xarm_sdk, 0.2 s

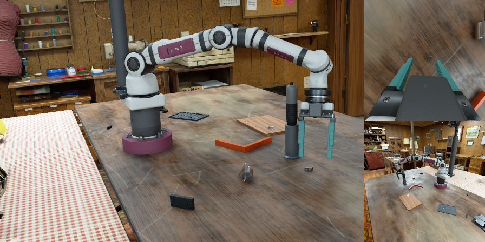R 358 -442 47, -17 -19 -97, -74 68 0, 62. Camera -315 -1402 450, 29 92 -25, 95 -32 -7
arm.set_servo_cartesian([357.6, -442.2, 46.8, -179.8, -15.0, -132.6])
arm.set_gripper_position(657)

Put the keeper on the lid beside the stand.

arm.set_servo_cartesian([356.6, -442.9, 43.8, -179.6, -14.1, -132.6])
arm.set_gripper_position(232)
